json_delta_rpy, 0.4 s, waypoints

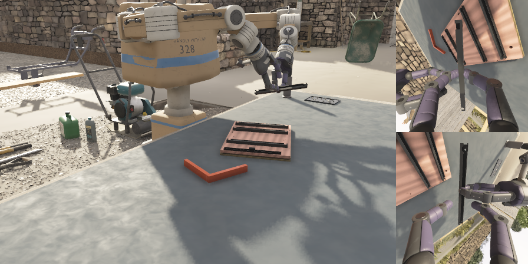R 472 -25 960, 18 70 -69, -19 71 68, 36, tips 0 -27 146, 0 26 147. L 459 10 929, 19 -70 -69, 17 72 -68, 2, tips 0 9 144, 0 -10 145. Base. Camera 991 -1156 1196, -57 75 -33, 80 60 0

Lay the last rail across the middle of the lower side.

{"right": {"position": {"x": 0.2, "y": -3.2, "z": -0.1}, "rotation": {"roll": 0.2, "pitch": 0.0, "yaw": 0.0}, "index": {"index_x": 0.0, "index_y": 0.1, "index_z": -0.1}}, "left": {"position": {"x": 0.0, "y": -3.1, "z": -0.1}, "rotation": {"roll": 0.2, "pitch": 0.0, "yaw": 0.0}, "grip": 0.00, "thumb": {"thumb_x": 0.0, "thumb_y": -27.0, "thumb_z": -17.0}, "index": {"index_x": 0.0, "index_y": 40.4, "index_z": -30.3}}, "base": {"forward": 0.2, "left": 0.4, "turn_left": 0.1}}
